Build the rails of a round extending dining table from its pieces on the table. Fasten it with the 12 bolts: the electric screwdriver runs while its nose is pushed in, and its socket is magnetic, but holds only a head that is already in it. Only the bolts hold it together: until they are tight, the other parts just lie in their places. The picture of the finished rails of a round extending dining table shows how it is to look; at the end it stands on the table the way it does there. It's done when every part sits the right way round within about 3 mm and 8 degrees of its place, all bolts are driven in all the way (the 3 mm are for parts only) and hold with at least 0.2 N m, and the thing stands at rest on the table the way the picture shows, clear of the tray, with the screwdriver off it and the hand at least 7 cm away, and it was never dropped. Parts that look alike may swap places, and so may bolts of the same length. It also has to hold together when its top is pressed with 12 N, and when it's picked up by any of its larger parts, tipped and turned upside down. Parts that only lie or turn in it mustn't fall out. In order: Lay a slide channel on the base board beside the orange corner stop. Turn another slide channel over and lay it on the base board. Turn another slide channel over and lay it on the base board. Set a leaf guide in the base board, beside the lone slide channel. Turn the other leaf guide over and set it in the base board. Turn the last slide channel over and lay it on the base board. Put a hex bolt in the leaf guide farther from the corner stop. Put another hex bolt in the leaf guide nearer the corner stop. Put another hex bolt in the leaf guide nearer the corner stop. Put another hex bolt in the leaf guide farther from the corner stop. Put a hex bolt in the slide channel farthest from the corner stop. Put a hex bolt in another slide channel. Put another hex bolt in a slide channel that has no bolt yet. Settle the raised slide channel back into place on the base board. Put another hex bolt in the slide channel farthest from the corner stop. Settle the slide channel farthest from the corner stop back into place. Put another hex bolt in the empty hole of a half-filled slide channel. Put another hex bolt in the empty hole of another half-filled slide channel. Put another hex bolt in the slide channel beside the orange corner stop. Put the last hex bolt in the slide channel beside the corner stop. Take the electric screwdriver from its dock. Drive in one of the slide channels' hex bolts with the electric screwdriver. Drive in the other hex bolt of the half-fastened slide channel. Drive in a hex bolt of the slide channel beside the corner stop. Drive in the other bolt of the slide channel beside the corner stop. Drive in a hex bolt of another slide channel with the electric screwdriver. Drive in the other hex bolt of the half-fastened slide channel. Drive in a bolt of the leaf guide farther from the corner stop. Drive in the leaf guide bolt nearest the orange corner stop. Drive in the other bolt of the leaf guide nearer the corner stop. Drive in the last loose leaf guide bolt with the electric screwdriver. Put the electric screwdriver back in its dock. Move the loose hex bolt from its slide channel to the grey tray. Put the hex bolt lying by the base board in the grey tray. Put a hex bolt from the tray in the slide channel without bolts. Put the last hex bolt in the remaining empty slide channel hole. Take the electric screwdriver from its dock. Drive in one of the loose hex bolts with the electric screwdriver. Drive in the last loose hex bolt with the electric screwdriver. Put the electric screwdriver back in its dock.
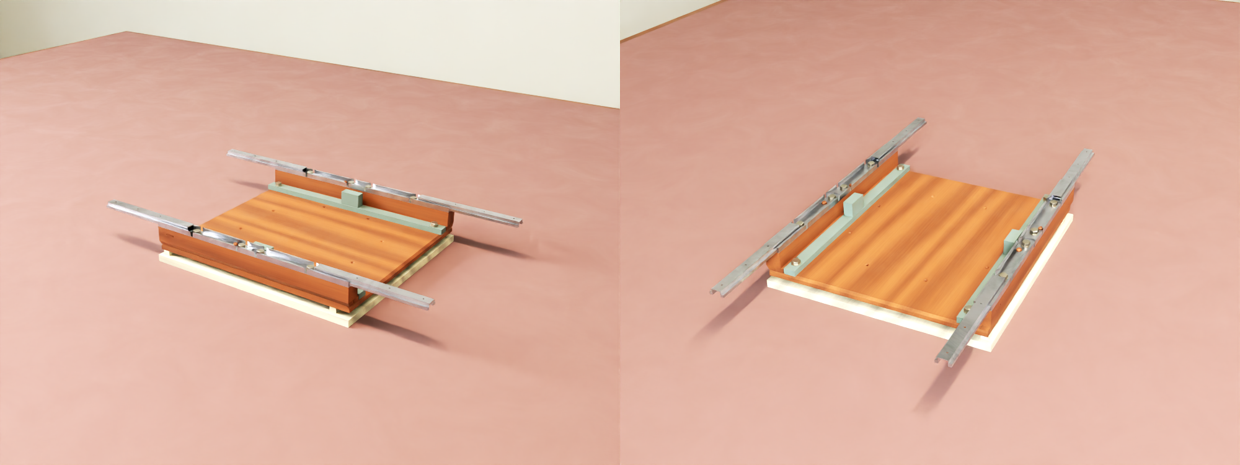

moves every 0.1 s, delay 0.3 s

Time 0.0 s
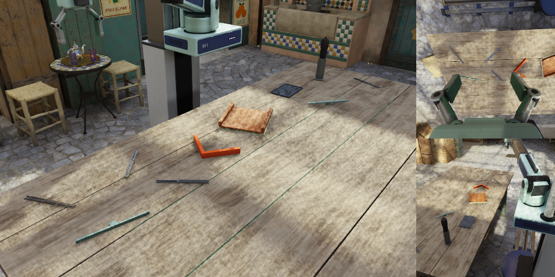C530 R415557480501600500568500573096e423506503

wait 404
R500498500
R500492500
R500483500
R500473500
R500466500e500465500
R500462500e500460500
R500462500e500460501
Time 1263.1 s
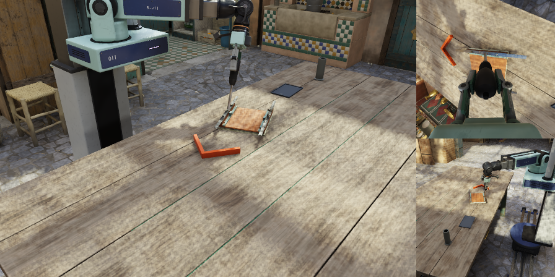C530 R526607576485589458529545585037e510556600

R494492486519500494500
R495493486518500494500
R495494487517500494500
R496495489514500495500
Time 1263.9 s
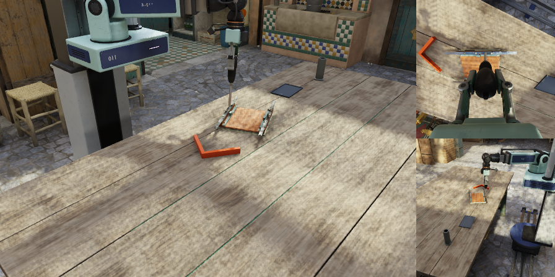C530 R523602568496600491532510594037e501547578

R499498498502500499500
hold
hold
hold
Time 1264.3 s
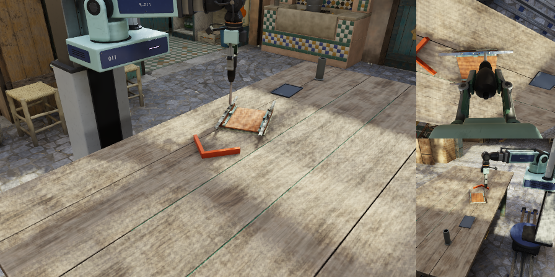C530 R522601566499600500532500595037e499545572

hold
hold
R500500500501500500500
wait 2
R500499500
hold
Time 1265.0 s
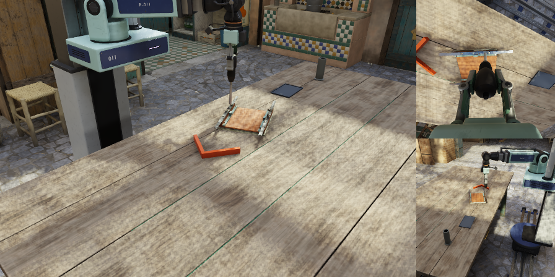C530 R522601566500600501532499595037e499545572

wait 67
R500499501
R501500504
R503500509
R504502510
R504502509
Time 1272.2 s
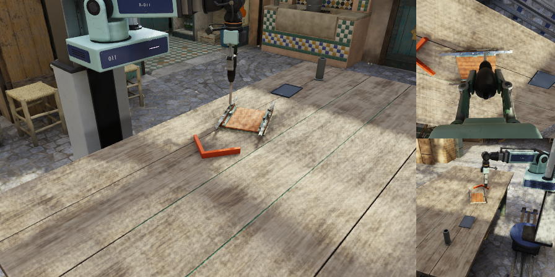C530 R522601566500600501532499595037e499545572

R502502505
hold
hold
hold
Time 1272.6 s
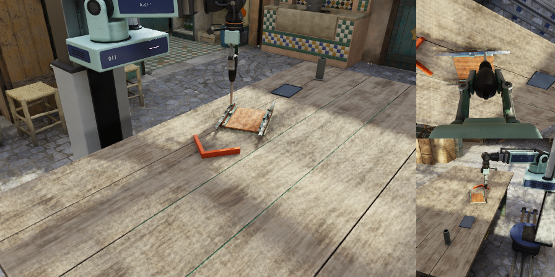C530 R523602569500600501532499595037e500546574

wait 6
R500500501
R500501501
hold
R500501500
R500501500
R500501500
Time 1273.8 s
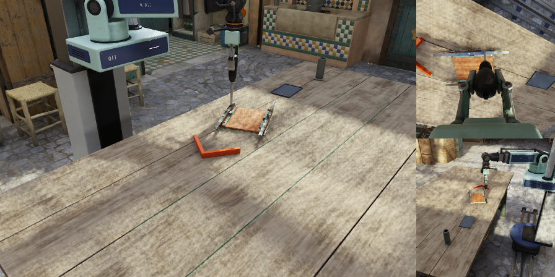C530 R523602569500600501532499595037e500547575

R500501500
hold
hold
hold
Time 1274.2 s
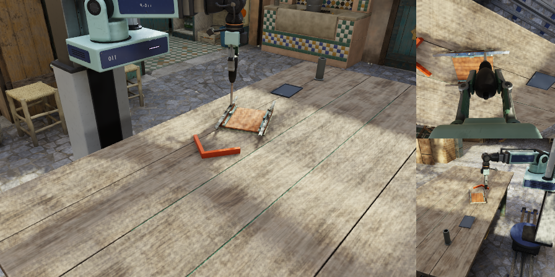C530 R523603569500600501532499595037e500547575

hold
hold
hold
hold
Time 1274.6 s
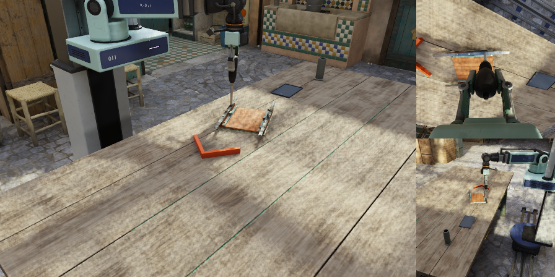C530 R523603569500600501532499595037e500547575

hold
hold
hold
R499500499
hold
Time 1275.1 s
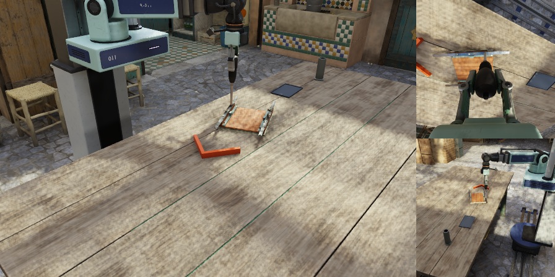C530 R523603569500600501532499595037e500547575

R499500498
hold
hold
hold
hold
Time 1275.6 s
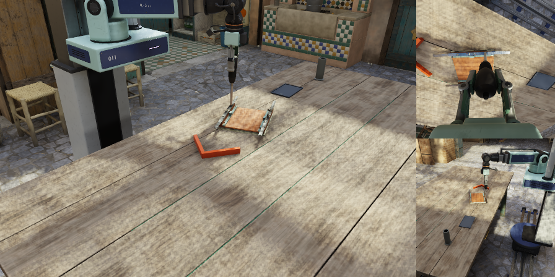C530 R523603569500600501532499595037e500547575

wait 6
R500500500
R500501499
R500503499
R500504499
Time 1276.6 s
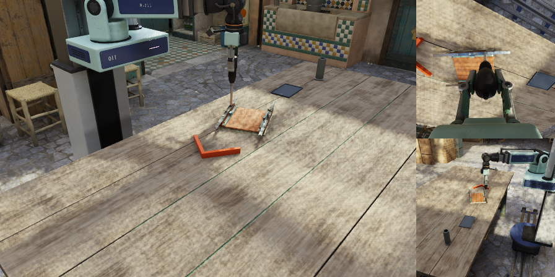C530 R523603569500600501532499595037e499547574

hold
hold
R500503500
hold
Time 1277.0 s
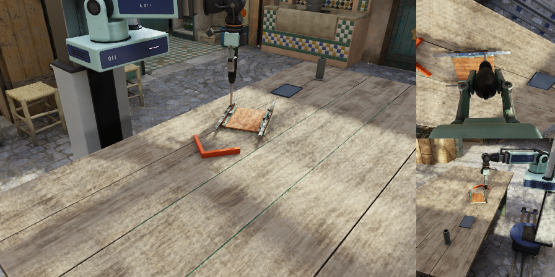C530 R523604569500600502532499595037e500547574

R500504500
hold
hold
hold
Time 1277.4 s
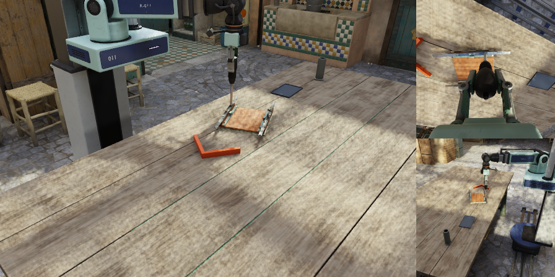C530 R523604569500600501532499595037e500548574

hold
R500504500
hold
hold
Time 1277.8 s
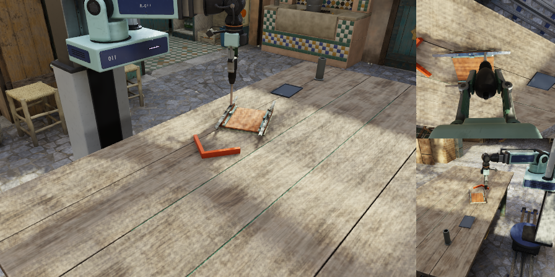C530 R523604569500600501532499595037e500548574

hold
hold
R500504500
hold
